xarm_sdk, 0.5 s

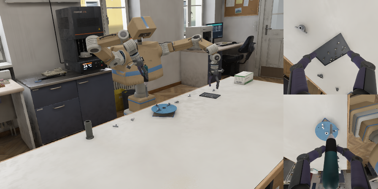R 372 -245 278, 10 39 -91, -96 26 1, 24, tips 0 -20 145, 0 21 146. L 469 400 80, 2 -8 -100, 92 -39 5, 85, tips 0 54 146, 0 -47 147. Base. Camera 1533 -1214 643, -74 59 -31, 64 77 -7
right.set_servo_cartesian([371.6, -245.4, 277.8, 179.5, 24.0, -105.5])
right.set_gripper_position(162)
right.move_thumb(0.0, -19.9, 145.1)
right.move_index(0.0, 20.8, 145.9)
left.set_servo_cartesian([469.1, 400.2, 80.0, 177.3, 4.0, 67.0])
left.set_gripper_position(572)
left.move_thumb(0.0, 54.2, 146.4)
left.move_index(0.0, -47.2, 146.5)
base.move(0.0, 0.0, 0.0)

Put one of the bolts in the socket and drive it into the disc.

right.set_servo_cartesian([371.3, -245.4, 278.8, 179.6, 24.0, -105.5])
right.set_gripper_position(61)
right.move_thumb(0.0, 7.0, 132.4)
right.move_index(0.0, -20.7, 121.9)
left.set_servo_cartesian([474.3, 380.8, 76.5, 179.8, 0.3, 59.9])
left.set_gripper_position(327)
left.move_thumb(0.0, 38.6, 137.6)
left.move_index(0.0, -24.3, 130.8)
